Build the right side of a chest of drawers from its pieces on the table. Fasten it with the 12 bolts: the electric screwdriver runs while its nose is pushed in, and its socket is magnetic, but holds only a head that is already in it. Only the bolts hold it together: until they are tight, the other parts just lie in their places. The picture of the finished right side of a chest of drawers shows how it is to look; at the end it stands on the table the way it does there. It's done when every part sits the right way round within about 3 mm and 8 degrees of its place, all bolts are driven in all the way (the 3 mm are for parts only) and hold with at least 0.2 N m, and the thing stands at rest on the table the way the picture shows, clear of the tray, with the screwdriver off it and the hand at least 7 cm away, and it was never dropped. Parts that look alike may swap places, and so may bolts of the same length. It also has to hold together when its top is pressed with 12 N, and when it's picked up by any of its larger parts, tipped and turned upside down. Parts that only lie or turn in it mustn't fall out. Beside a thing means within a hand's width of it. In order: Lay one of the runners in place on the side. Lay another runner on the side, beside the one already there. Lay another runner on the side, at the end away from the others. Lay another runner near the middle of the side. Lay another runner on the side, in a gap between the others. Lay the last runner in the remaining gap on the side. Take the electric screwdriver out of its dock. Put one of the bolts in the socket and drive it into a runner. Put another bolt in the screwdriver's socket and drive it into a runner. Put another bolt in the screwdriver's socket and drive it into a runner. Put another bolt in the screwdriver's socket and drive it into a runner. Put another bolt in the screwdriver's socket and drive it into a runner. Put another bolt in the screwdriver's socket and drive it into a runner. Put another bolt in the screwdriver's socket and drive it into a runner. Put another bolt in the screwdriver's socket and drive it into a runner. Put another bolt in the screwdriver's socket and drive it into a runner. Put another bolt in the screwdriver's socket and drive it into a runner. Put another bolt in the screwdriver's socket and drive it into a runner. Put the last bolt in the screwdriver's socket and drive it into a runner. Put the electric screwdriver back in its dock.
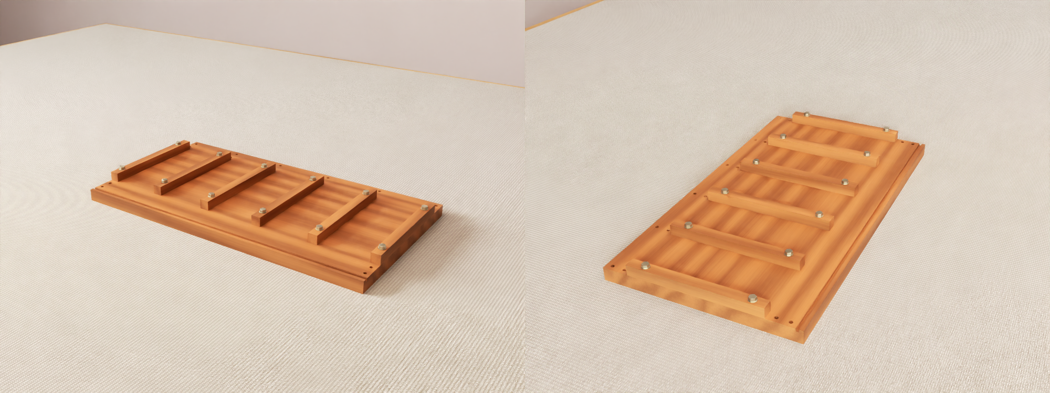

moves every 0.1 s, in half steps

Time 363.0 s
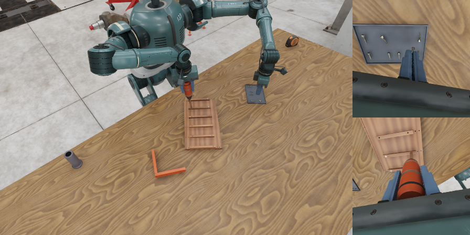C550 R498675436510599510401511494036e428600396 L589703454497600495467495406002e591623528

R476504480519500477500 L468492494482550513500
R474504481519500477500 L466492495479552512500
R476500484515500479500 L465492493478550511500
R480494486513500483500 L463492492477550509500
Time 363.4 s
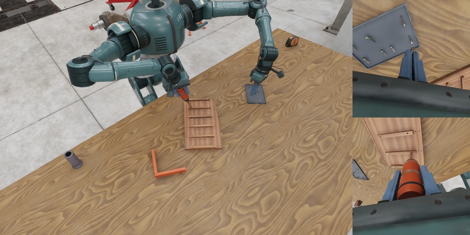C550 R493676432526594523404528497036e408609395 L582701453484598485436478426002e592626533

R487480489508500490500 L465490493475550508500
R494464494 L466490495474550507500e502508522
R512450497502500499500 L467492496473548505500
R535442495 L465492493470548504500
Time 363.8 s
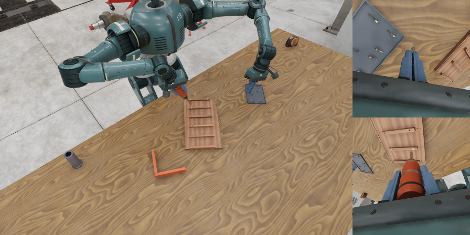C550 R492669431530591527405532498036e402609396 L574698451472593474416463460002e592628537

R560440494501500497500 L467492492469548503500
R580444496 L467490492466546502500
R590448502502502496500e583464498 L468492494466544502500
R596448505 L466494495465544500500
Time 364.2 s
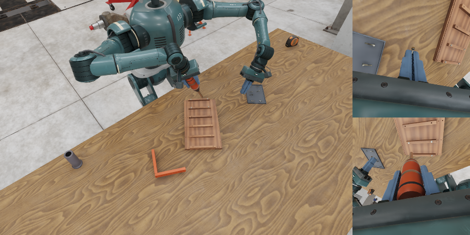C550 R508657430532591528406533499036e417602395 L567697449460584465410457501002e592632541

R595450503502500496500 L466492495464544498500
R593452502502500496500 L466490495461542498500
R581466502501500495500 L468490494460540496500
R566486504 L470492493459538494500
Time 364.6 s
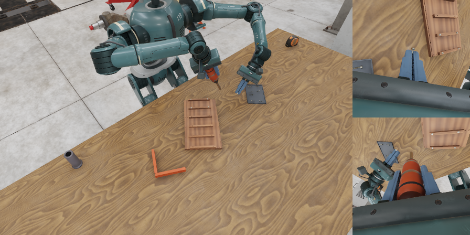C550 R528648431533590529406535499036e435598397 L560695448449574457415465540002e591636544

R545506505e540498508 L467490492459538494500
R526518508 L468490494457536495500
R511520507 L471490494459532494500
R506516506502500499500 L474490495464526494500
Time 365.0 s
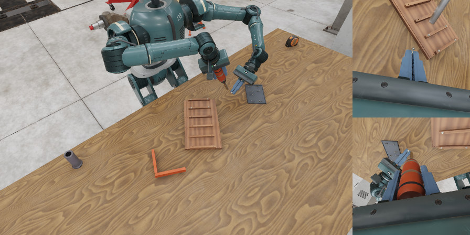C550 R535651432534589529407536499036e442599398 L553693446439562450429486569002e590641547

R504508502 L481492495474518495500
L487494498482512497500e501502502
L493498500
L497498499497502499500
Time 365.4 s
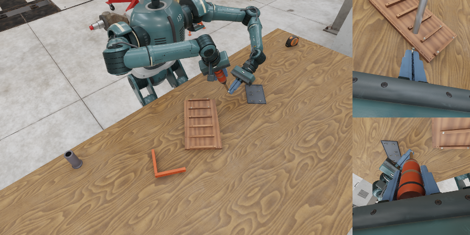C550 R536652433534589529407536499036e442600398 L550691446436556448436498577002e590643547

hold
hold
hold
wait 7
L500498500
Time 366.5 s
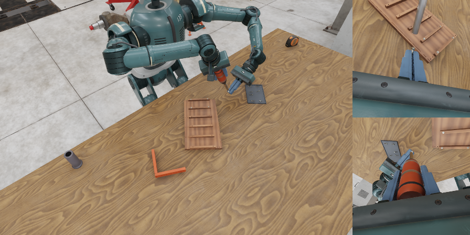C550 R536652433534589529407536499036e442600398 L550691445436556448436499577002e590643547

L499496498
L497490495
L495484491
L494482490
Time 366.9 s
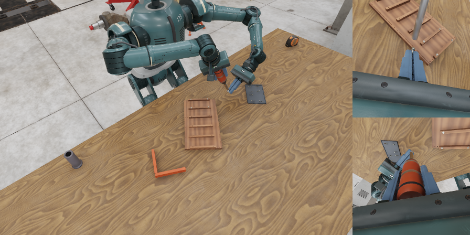C550 R536652433534589529407536499036e442600398 L549689444436556448436499577002e590642546

L494482490
L495484491
L497486495
L497490499
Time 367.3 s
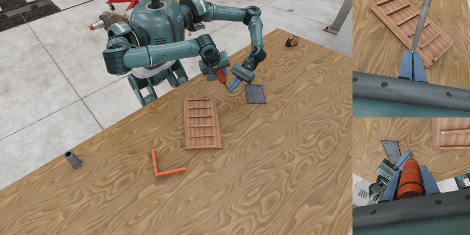C550 R536652433534589529407536499036e442600398 L548686443436556448436499577002e591641545

L497492499
L497494499
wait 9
L497496499
hold
hold
L496496498
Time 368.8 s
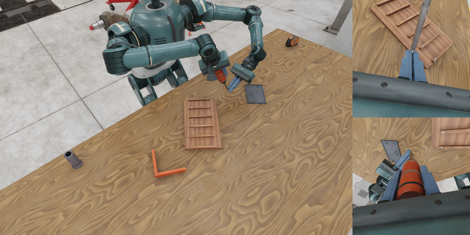C550 R535652433534589530407536499036e442600398 L548685443436557448436499577002e591641545

L495498499
L495498499
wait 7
L499496498
L500496500
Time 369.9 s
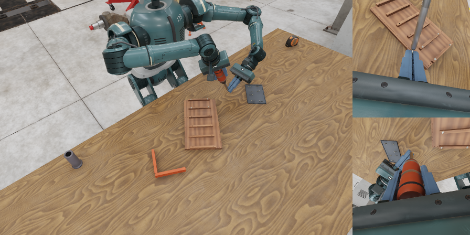C550 R535652433534589530407536499036e442600398 L548685443436557448436499577002e591641545

hold
hold
L499496498
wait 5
R501502502499500498500
R501502502495492496500
R500500500491482494500e501498497
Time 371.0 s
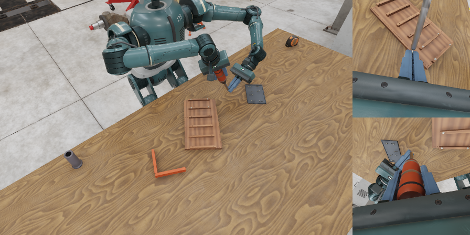C550 R535652433535589529407537496036e442600398 L548685442436557448436499577002e591641545

R500500500486466488500
R500502500481452484500
R500504500474440481500 L498500501
R501502502470432478500
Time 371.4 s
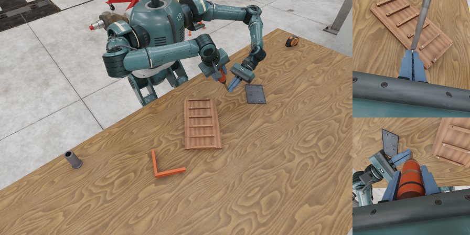C550 R535652432535589529419544461036e442603397 L548685442436557448436499577002e591640545

R500500500469428477500e502514496
R500498500469430477500 L498500501
R500498500473436479500
R500498500477446481500
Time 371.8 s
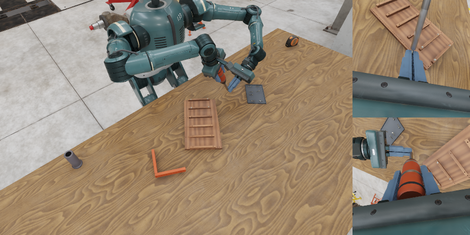C550 R535652432536589528459542419036e443606396 L547685442436556448436499577001e591640545

R500498500484462486500
R500498500490478492500 L500500500
hold
hold
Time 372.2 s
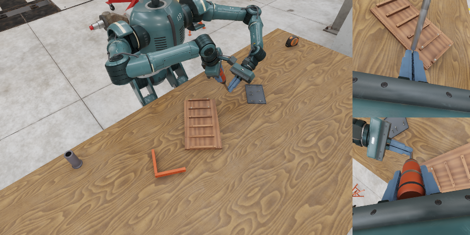C550 R535652432536589527478537410036e443608396 L547685442436556448436499577002e591640545

hold
hold
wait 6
L500502500500500500515
hold
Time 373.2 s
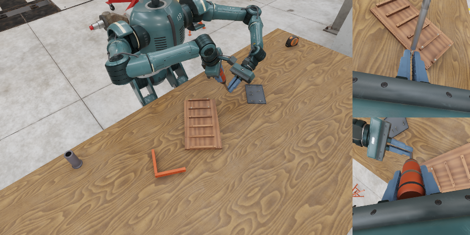C550 R535652432536589527478537410036e443608396 L547685442436556448436499577011e591640545

hold
hold
hold
L502498503
L508496509
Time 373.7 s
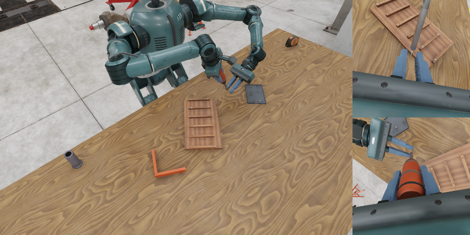C550 R535652432536589527478537410036e443608396 L548685443436556448436499577017e591640545

L519490516502500499500
L530486522504498500500
L535488523511492503500
L531494521519484505500
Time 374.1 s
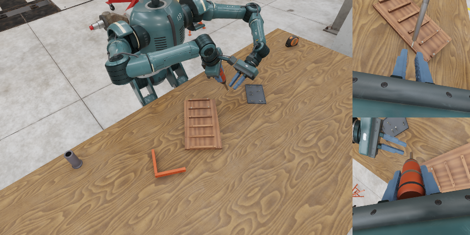C550 R535652432536589527478537410036e443608396 L553683447437558449434495575017e590638549

R499500498499502503500 L528502516531476505500
R496500498500508504500 L524510513539470507500
R494504494502518511500 L525516510545466508500
R490508492504530518500 L523518512545462508500
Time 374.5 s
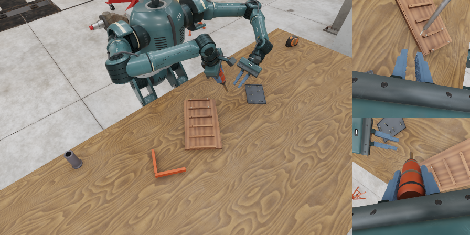C550 R535653432534591525470536412036e443607396 L559685450444569453421473555017e591635549

R488510488503540524500e510472513 L523516512543460505500
R484510486502546527500 L523514512543458505500
R484508486502550527500 L521510508540458504500
R483510484501552528500 L521510508539456502500
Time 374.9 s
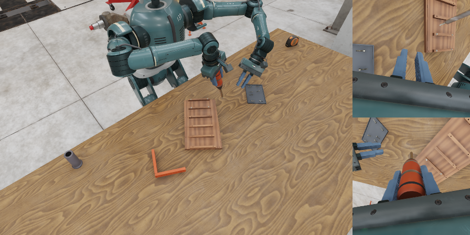C550 R532655429523596517436528428036e446602399 L564688453455580461411458518017e591631547

R483512484497552525500 L521514511538454500500
R483512484496550524500e515472517 L522514513535454500500
R483510484495552522500 L522514513534452498500
R484508486494554520500 L522516510534450498500e501480483
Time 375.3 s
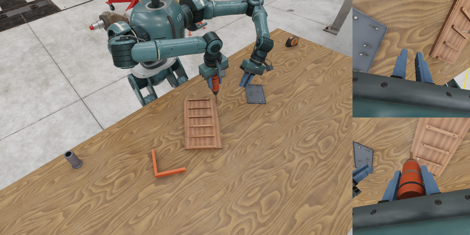C550 R528658425510599508410512458036e449596402 L569691455467589470412459475017e592628545

R486512488493550519500 L522516510531450497500
R487516489492544517500 L522514510527450495500
R489524493493532511500 L523514512526448493500
R493524497494520506500 L524512513526448493500
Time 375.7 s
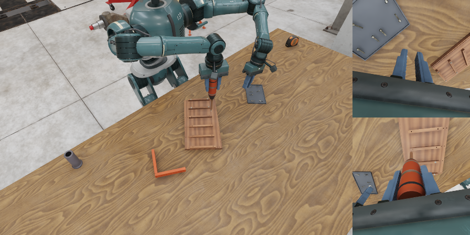C550 R525662423499600501401499489036e453593405 L574694457479596480429471436017e592625542

R497524499498510504500 L523512512525446492500
R500518500 L522512510524446490500
R500510500 L523512512521446488500e499484479
R500502500 L523512512518446487500
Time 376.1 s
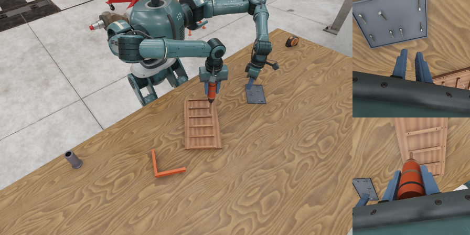C550 R525667423497600500400497494036e454594404 L579697460492599492459489409017e592623537

L520518509516452488500
L516526507513460490500
R500496500500502500500 L512530504509472492500
L508532505506484494500
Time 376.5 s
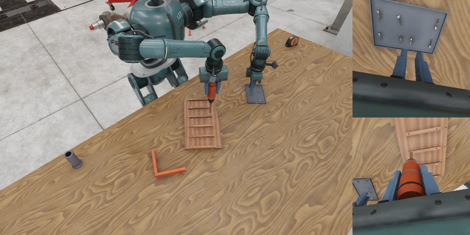C550 R525667423497600500400497494036e454593404 L583702461501600500488500401017e592623533

R500498500500500500500 L504528502502492496500
R500498500 L501520502
L500510500
L498504501
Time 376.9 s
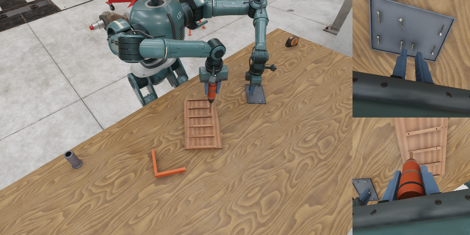C550 R525667423497600500400497494036e454594404 L584707462503600501492502400017e592625532

hold
hold
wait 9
R498500501
R498502501
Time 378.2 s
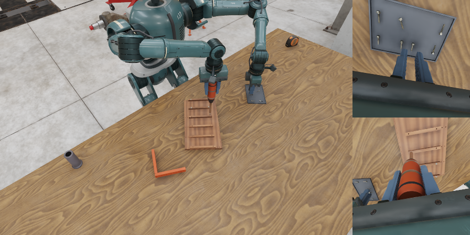C550 R525667423497600500400497494036e454594404 L583707462502600501491502400017e592625532

R499502503
R500504504
R500508504
R500508504
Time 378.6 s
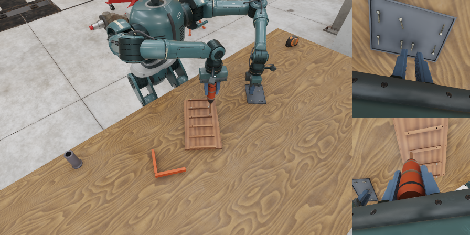C550 R525669424497600500400497494036e455594404 L583707462502600501491502400017e592625532

R499506503
R499504503
R498502501
R500502500
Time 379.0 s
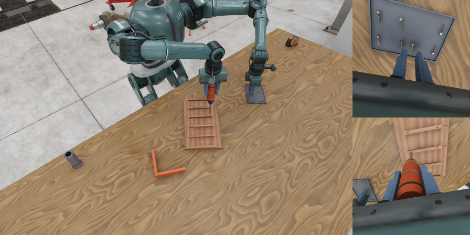C550 R525670424497600500400497494036e455595404 L583707462502600501491502400017e592625532

hold
R500500500
R500500500
R500500500
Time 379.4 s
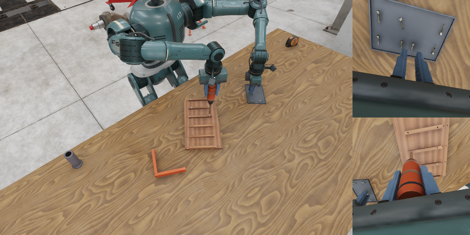C550 R525671424497600500400497494036e455595404 L583707462502600501491502400017e592625532

R500500500
R500502500
R501502502
R501502502
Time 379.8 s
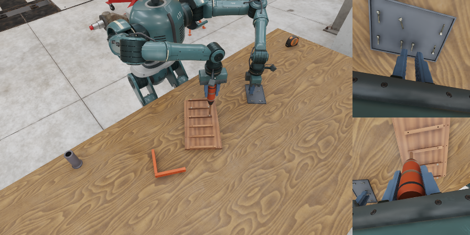C550 R525671424497600500400497494036e455595404 L583707462502600501491502400017e592625532

R500502500
R497502499
R497502499
R500502500
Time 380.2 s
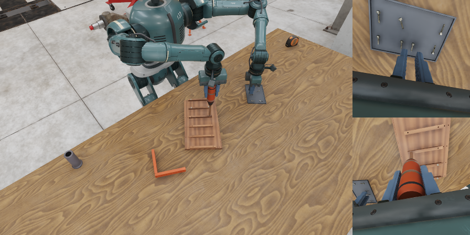C550 R525672424498600500400498494036e455596404 L583707462502600501491502400017e592625532

R500502500
R500502500
hold
R498500501
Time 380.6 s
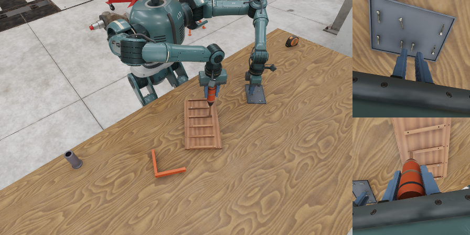C550 R525673424498600500400498494036e456596404 L583707462502600501491502400017e592625532

R500500500
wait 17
R500502500
hold
R500504500
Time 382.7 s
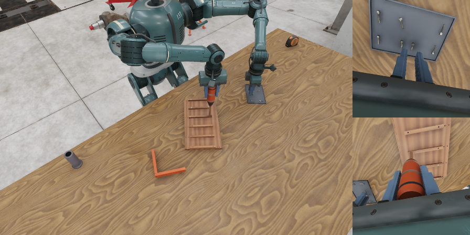C550 R525673424498600500400498494036e456596404 L583707462503600501491502400017e592625532

R500508500
R500510500
R500510500
R500510500
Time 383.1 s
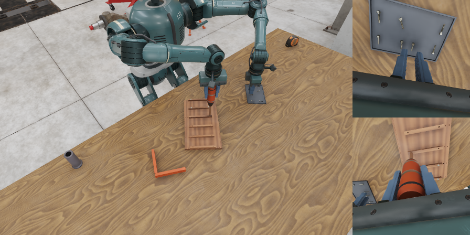C550 R525674424497600500400497494036e456597404 L583707462503600501491501400017e592625532

hold
R499510503
hold
hold
